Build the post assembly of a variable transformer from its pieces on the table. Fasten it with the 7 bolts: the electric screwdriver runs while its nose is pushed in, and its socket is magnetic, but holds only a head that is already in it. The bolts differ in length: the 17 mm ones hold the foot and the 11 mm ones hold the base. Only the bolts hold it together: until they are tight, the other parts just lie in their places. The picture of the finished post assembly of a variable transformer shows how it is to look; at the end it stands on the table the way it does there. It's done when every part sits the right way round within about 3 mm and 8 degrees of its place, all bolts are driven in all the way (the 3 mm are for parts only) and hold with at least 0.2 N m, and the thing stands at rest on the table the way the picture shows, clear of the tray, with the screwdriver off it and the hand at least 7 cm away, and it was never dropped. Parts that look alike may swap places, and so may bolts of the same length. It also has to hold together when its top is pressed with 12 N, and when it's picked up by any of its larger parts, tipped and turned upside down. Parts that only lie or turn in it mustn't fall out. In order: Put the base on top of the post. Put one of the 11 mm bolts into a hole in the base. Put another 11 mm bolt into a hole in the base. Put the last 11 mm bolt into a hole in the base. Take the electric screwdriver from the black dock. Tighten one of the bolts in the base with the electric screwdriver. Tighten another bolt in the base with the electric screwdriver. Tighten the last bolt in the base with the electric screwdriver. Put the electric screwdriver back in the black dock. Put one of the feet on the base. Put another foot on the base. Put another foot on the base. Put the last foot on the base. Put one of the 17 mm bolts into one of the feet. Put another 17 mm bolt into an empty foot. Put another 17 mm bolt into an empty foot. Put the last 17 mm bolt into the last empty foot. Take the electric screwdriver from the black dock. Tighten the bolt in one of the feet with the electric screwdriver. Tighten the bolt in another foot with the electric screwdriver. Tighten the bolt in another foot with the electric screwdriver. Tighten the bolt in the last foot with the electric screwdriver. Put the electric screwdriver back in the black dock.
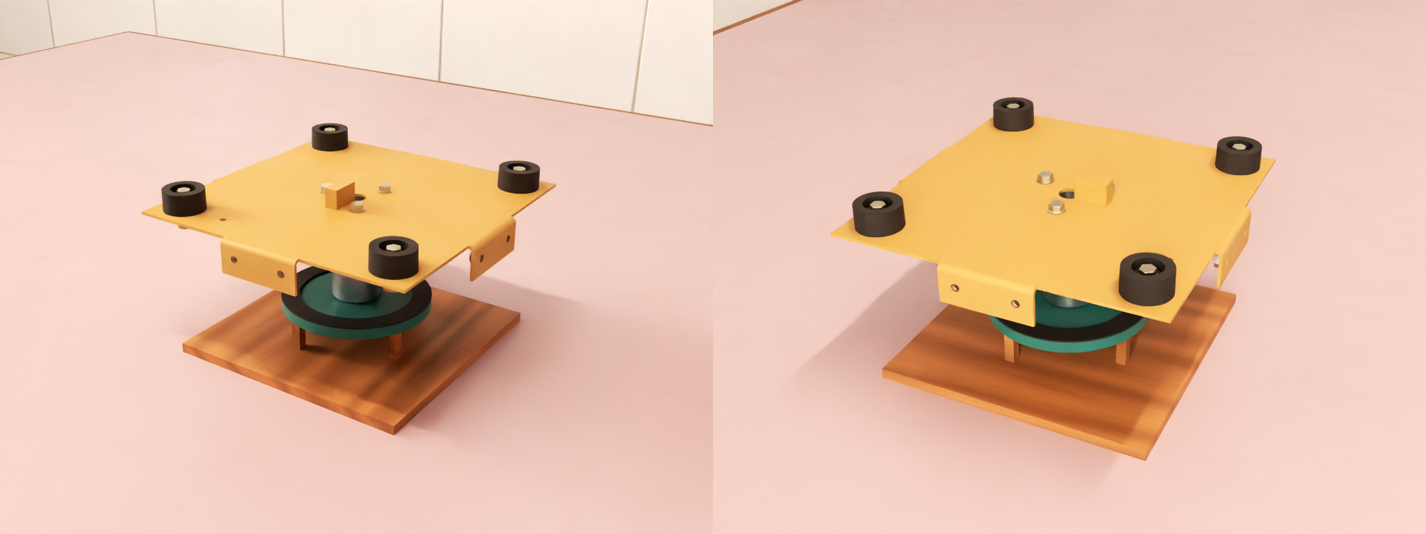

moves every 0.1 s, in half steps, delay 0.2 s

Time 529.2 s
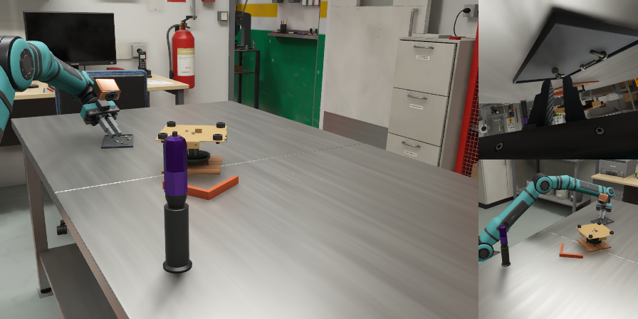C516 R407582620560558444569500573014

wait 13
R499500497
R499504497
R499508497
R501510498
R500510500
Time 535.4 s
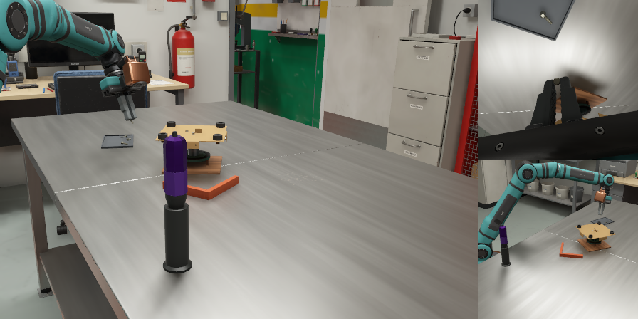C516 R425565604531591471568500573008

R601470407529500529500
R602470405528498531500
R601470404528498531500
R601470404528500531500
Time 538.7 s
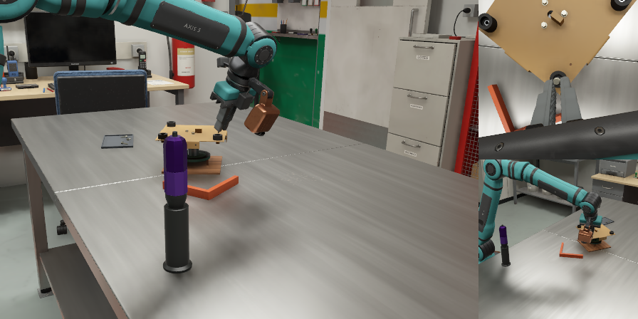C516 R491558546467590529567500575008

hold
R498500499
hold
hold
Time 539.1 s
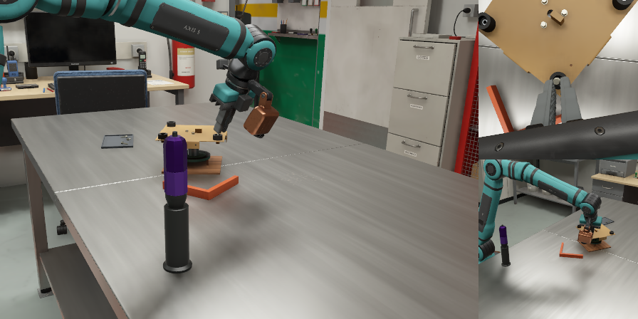C516 R491560546467590529567500575008

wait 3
R499498497
R499500497
R499502497
hold
R498502499
R498502499
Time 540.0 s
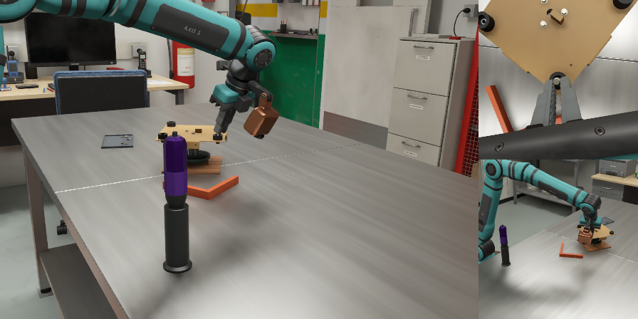C516 R491560546467590529567500575008

R498502499
R499502497
R499502497
hold
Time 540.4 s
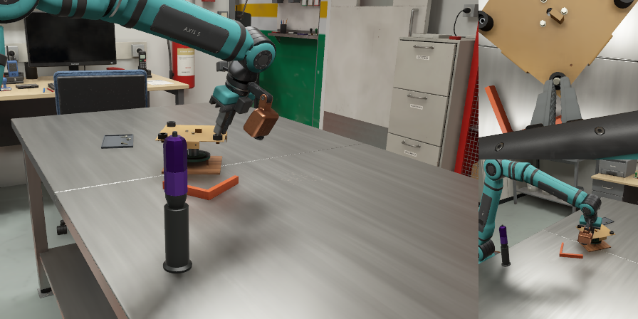C516 R491561546467590529567500575008

hold
hold
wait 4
R498496499500500500514
R498496499500500500505
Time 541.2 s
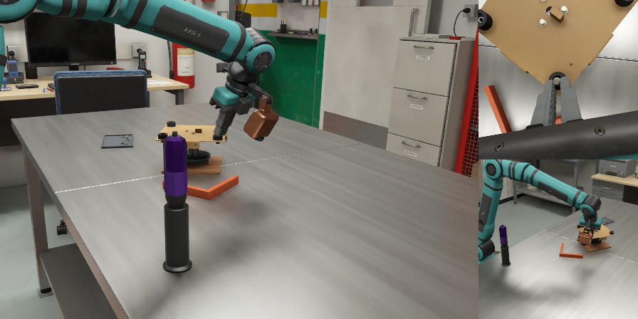C516 R491561546467590529567500575008

hold
hold
hold
hold
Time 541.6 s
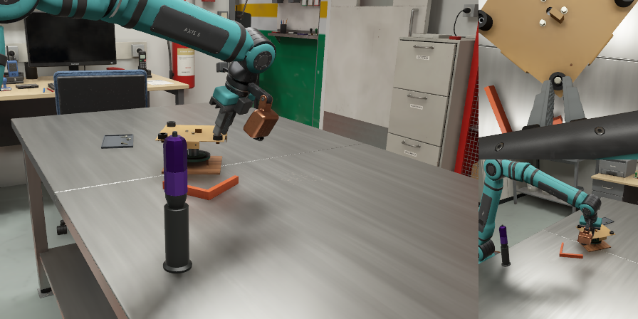C516 R491561546467590529567500575013

hold
hold
hold
hold
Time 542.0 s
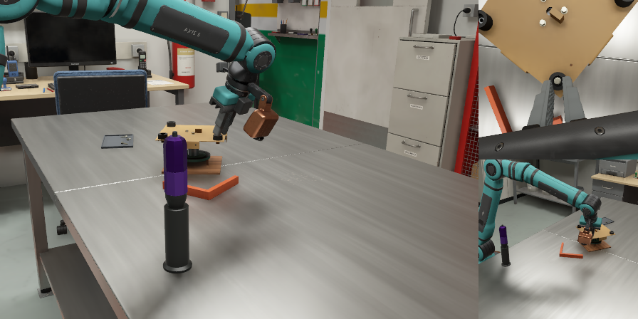C516 R491561546467590529567500575013

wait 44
R499496497
R499486497
R498474499
R494462501
R491456506
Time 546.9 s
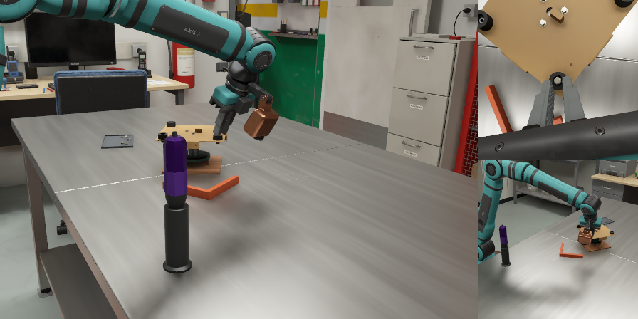C516 R491561546467590529567500575013

R478456519499500497500
R462460535499500497540
R439472555498500496540
R420484572496498495540
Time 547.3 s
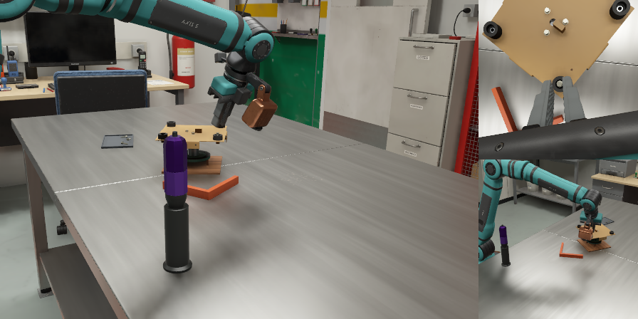C516 R489555547468590529567500575015

R409498586496498495540
R401504593496498495540
R399506596496500495523
R398506598496500495500
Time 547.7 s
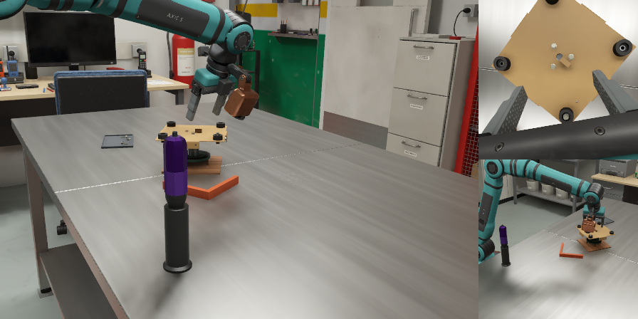C516 R478553558470592527566500575097

R398504598494500494500
R399506596494498494500
R398506595494498494500
R396508594496498495500
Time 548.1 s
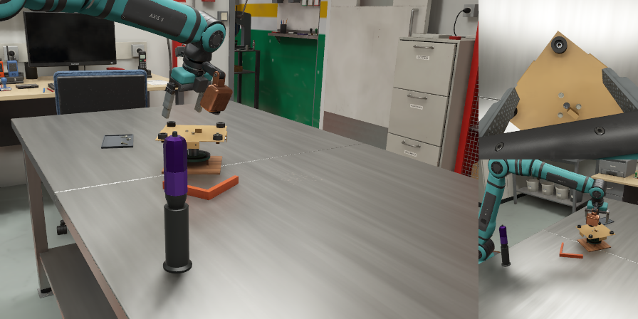C516 R463554573473593524566500575110

R396508594496500495500
R396508594497500493500
R396506594497500493500
R395506591496498495500
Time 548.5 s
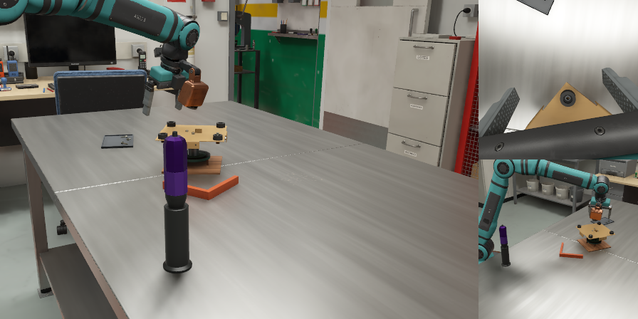C516 R447556588475595521566501576110

R397506592496498495500
R400508592496498495500
R400508594496498495500
R400510594496500495500
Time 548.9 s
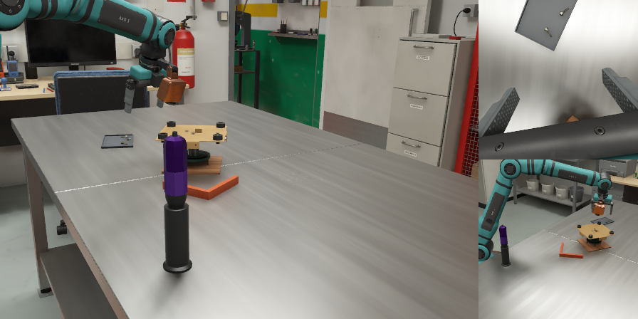C516 R432557602479596518565500576110

R403510591496500495500
R407512585496500495500
R419518571
R432526558498498496500
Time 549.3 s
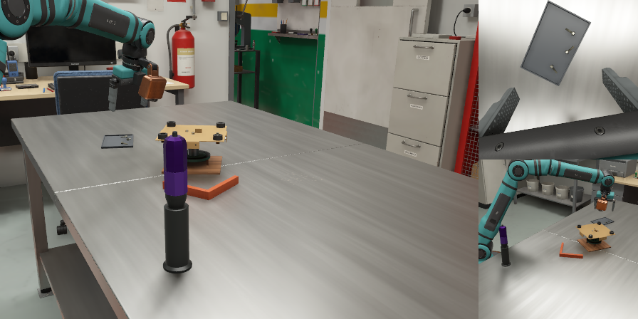C516 R417559617481597516565500576110

R448538545
R460546534
R476544522499500497500
R487538513
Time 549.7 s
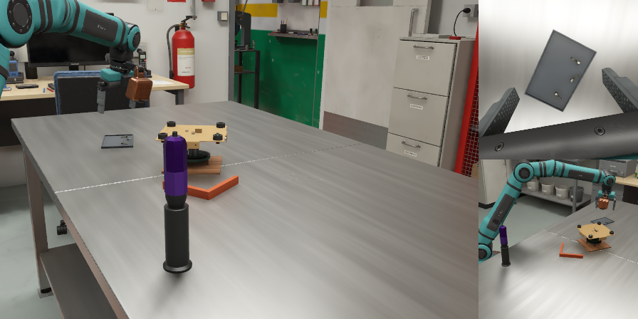C516 R407564626483598514564500577110

R493524507
hold
hold
hold
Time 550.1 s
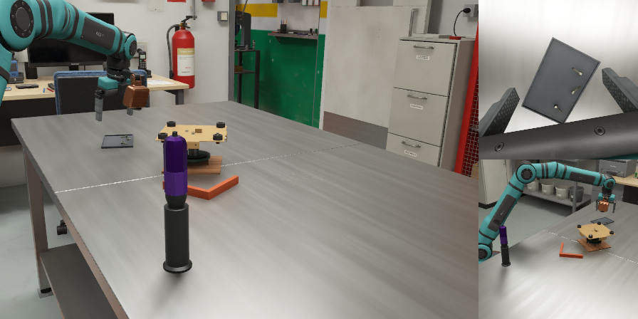C516 R404570629484598514564500577110

hold
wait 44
R499494497500500500460
R501484496500500500460
R504472493498498499460
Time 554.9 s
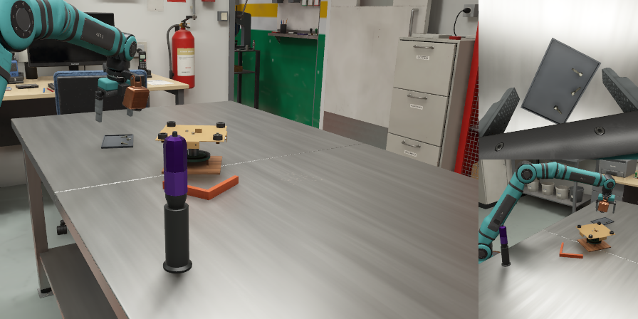C516 R404570629484598514564500577110

R507462490494496494460
R510458485490494486460
R511468481483490479467
R513484477478486471500
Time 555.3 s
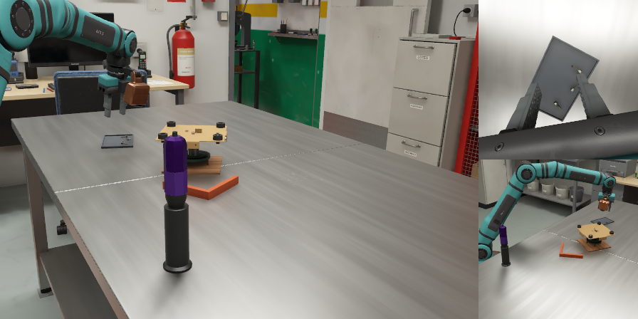C516 R405567628485598512564500577037

R515498474475484466500
R516508472474482463500
R516510472474482461500
R518510473475480459500
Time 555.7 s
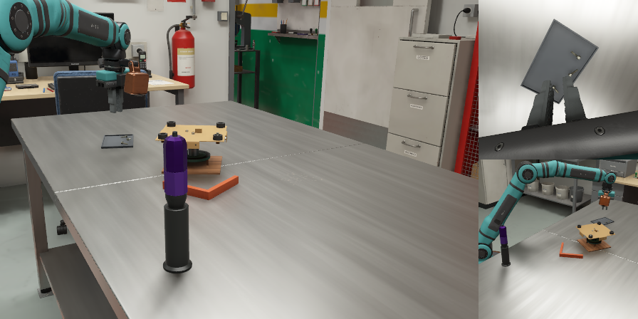C516 R407565625499600501558500581014

R518510473476480457500
R516512472476480457500
R516512472477480456500
R515514471479482457500
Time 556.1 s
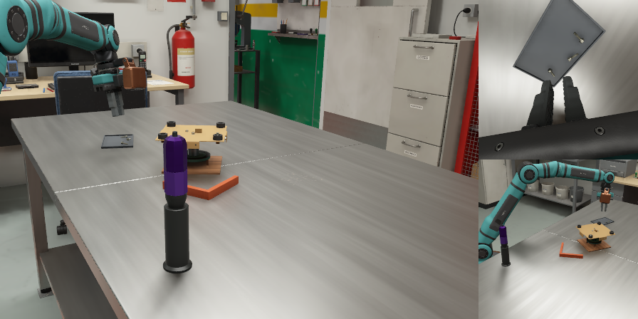C516 R410567621521597489549500587014

R512516475480482455500
R514518476480482455500
R512524479481484453500
R512530482482486452500
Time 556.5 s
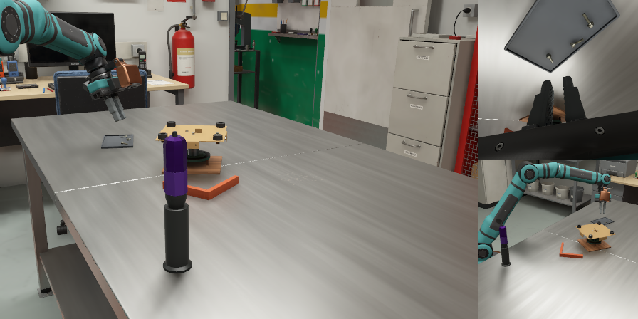C516 R412570617543588481541500591014

R508536484484488453500
R506538487484492456500
R504536491485494461500
R500532493489496466500
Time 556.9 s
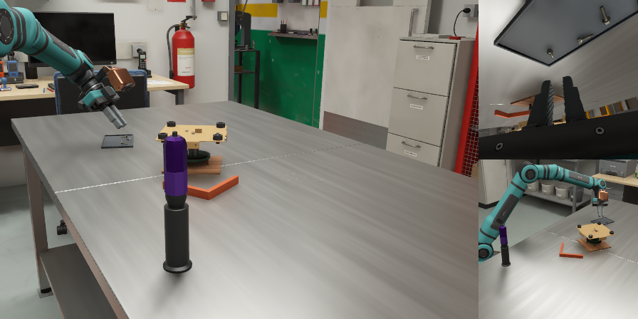C516 R414575615565573477533500594014

R499530494492498476500
R499528494
R501520496
R499510497499500497500
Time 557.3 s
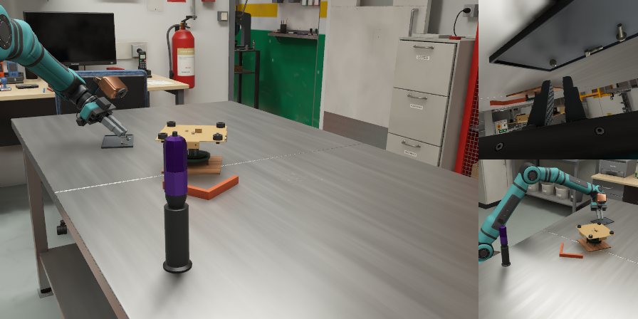C516 R414580614576559475531500595014

hold
hold
hold
R499496497
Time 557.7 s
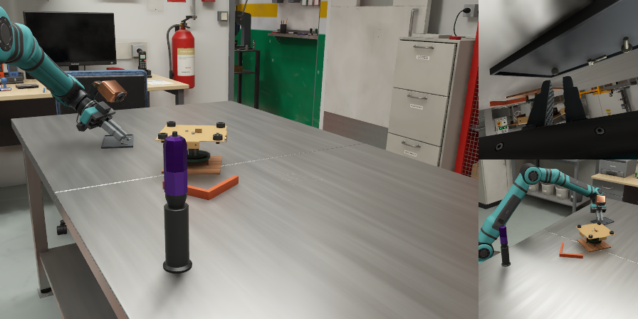C516 R414583614578558474531500595014

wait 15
R499500497
R501506496
R501510496
R502512497
R501510498
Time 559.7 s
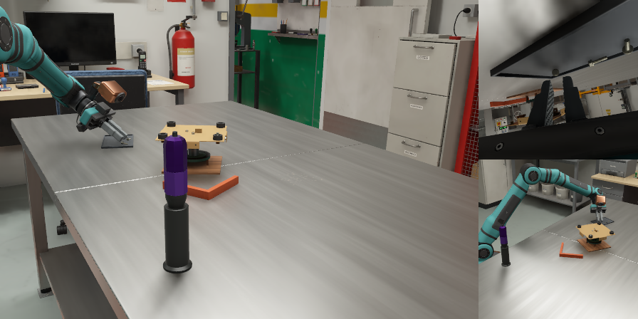C516 R414583614577558474531500595014

R499508497
R499506497
R499506497
R499504497
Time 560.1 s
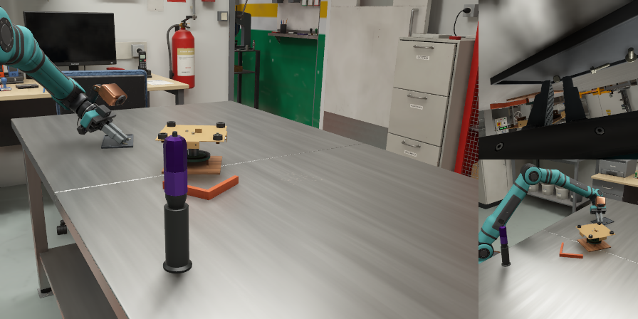C516 R415585614577558474531500595014

R499502497
R499496497
hold
hold
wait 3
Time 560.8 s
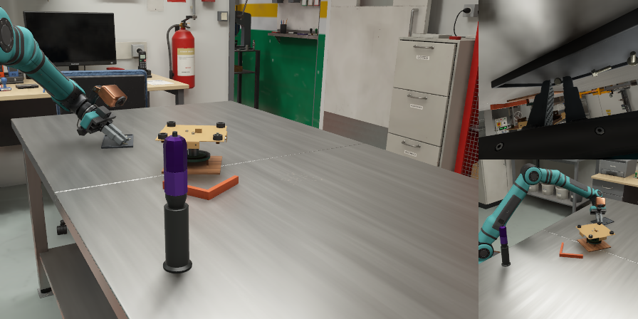C516 R415586614577558474531500595014

hold
hold
R498498499
R499498502
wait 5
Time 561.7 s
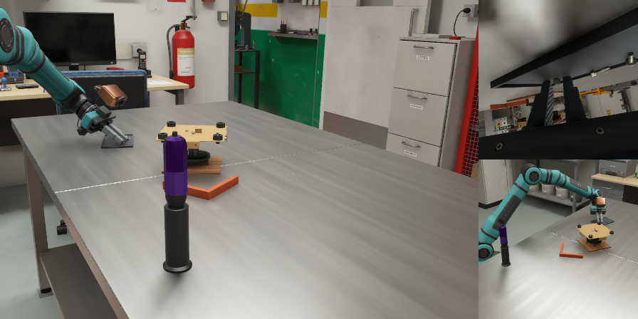C516 R415586614578558474531500595014

hold
hold
hold
R499498497
hold
R499498494
hold
hold
R499498497
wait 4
R499498497500502500486
hold
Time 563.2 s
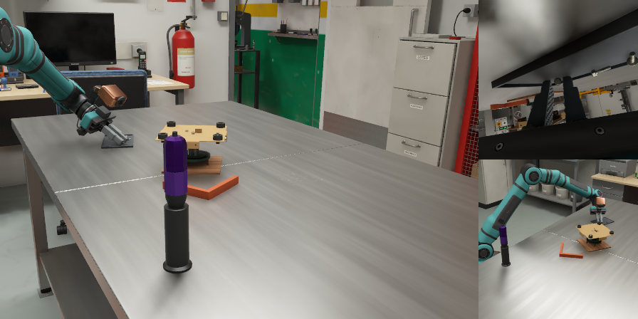C516 R414586614578558474531500595014

hold
hold
hold
hold
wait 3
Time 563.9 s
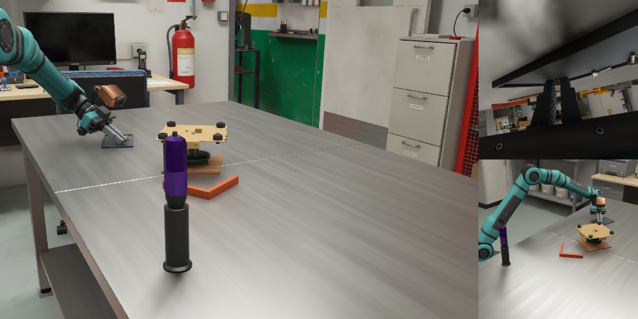C516 R414586614577558474532500595008

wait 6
R501494498
R501484498
R501470498502498501500
R501458496502498504500
R503450495503494509500
R509450494506490516500
R516450491509486526500
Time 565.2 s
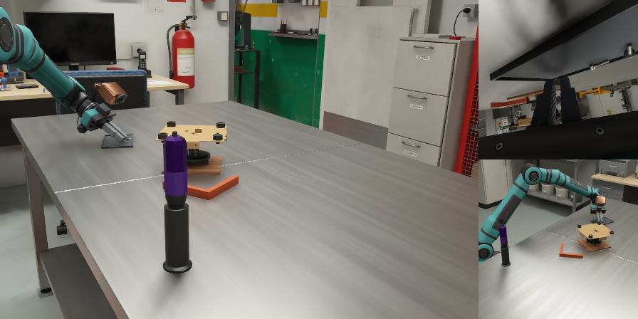C516 R415583614577558474532500595008

R521450490511480534500
R526448486509476540500
R531450482508470542500
R539454478508466542500
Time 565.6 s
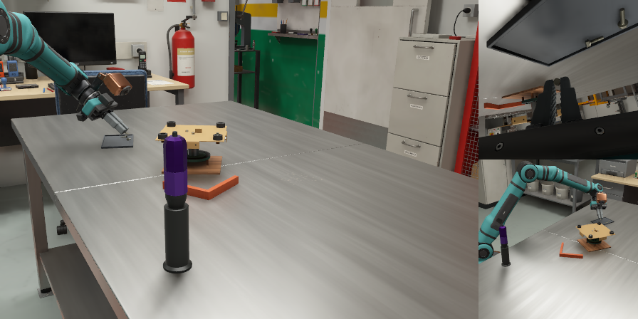C516 R417576613572567481526500597008

R546458475506464541500
R551464471504460537500
R556468470503458536500
R560472468500456532500
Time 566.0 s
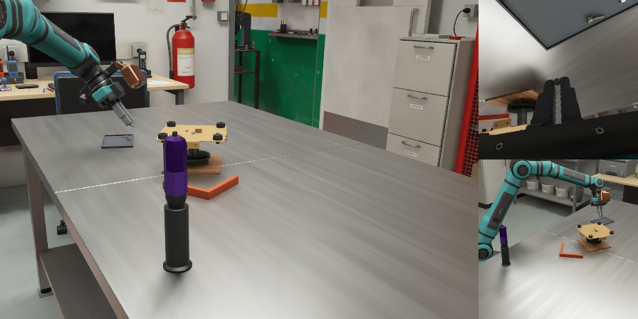C516 R422570610557582494510501600008

R563474468499456531500
R564478469497456529500
R566480470494456530500
R566480470493456529500
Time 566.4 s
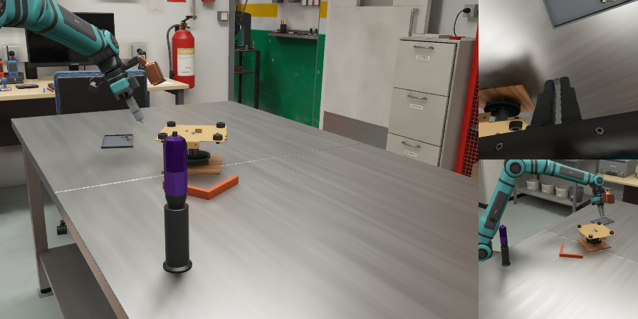C516 R431566606542591505487500599008

R568480471491454528500
R566478470489454527500
R567478468489454527500
R566478470487456527500
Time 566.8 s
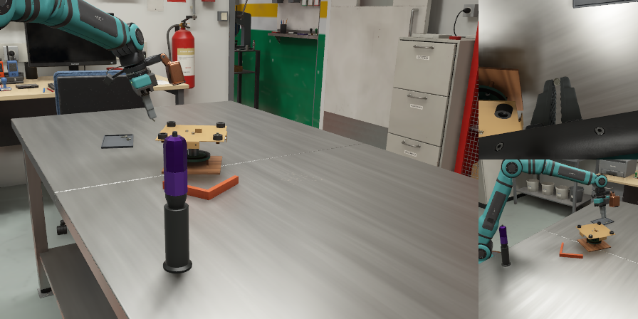C516 R441563602526596509465500594008

R568478471485456526500
R568478471482456524500
R568478471480454523500
R568480471478454522500
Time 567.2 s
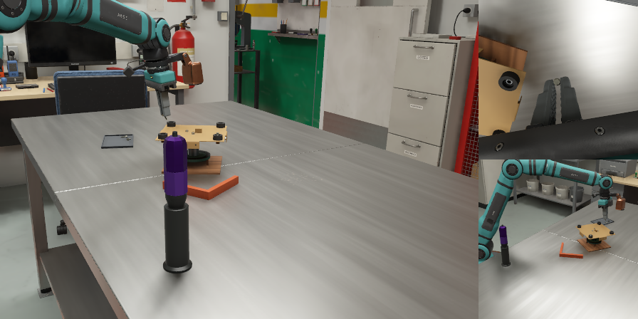C516 R451560598510599507444500583008

R567480473478454522500
R567482473478456519500
R566482474476456518500
R567482475474456517500
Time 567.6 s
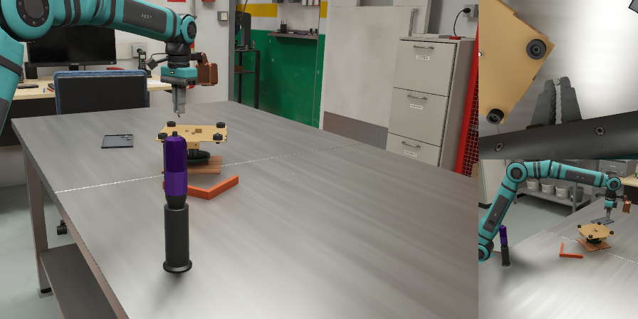C516 R461558594498600497425500567008

R566482474473454515500
R566482474472454513500
R565482471472454513500
R564482473472456510500
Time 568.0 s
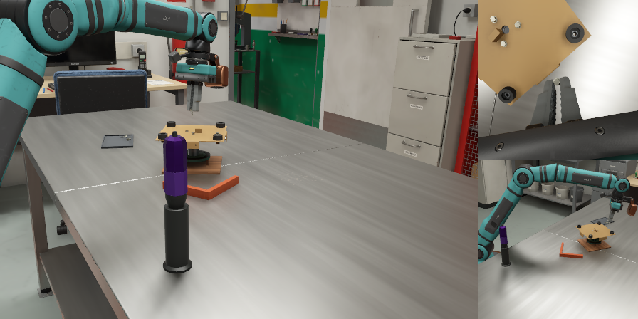C516 R472556590491598483412500547008

R561486474473458508500
R558494474475462505500
R556508475479470503500
R549520477484476502500
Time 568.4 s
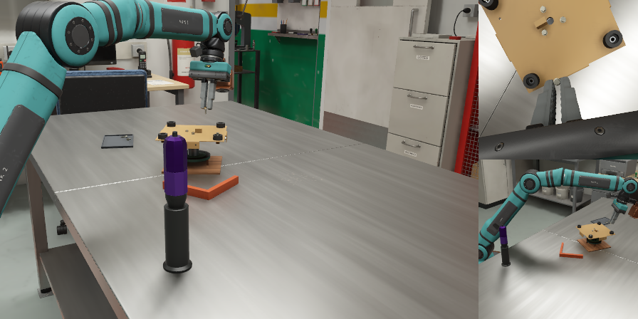C516 R481553587492594468403500525008

R537528481489486502500
R522526488494492501500
R510518492497496501500
hold
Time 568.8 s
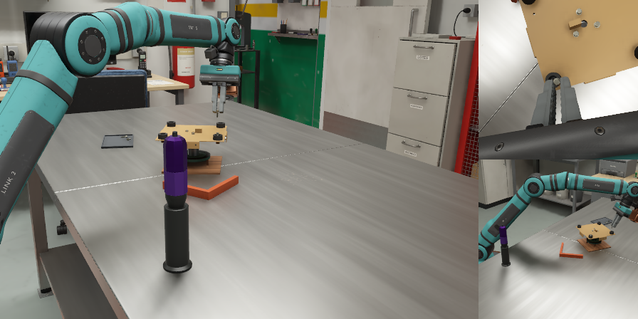C516 R489556583495590458401500511008

hold
hold
hold
hold
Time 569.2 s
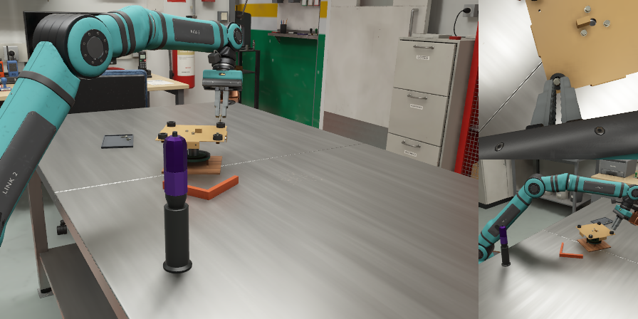C516 R491558583496590456400500509008

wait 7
R499500497
R501504498
R502508497
R502508497
hold
hold
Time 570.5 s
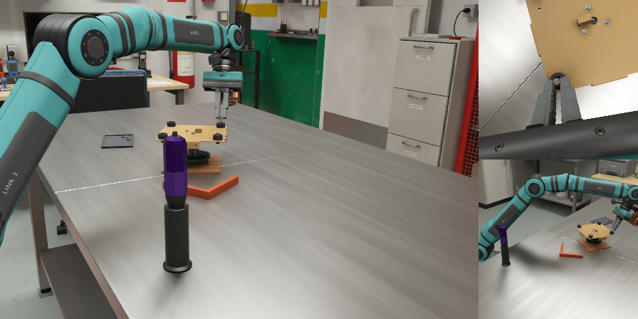C516 R491560583496590456400500509008

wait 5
R498498499
hold
R498500499
R499502497
R499502497
R499504497
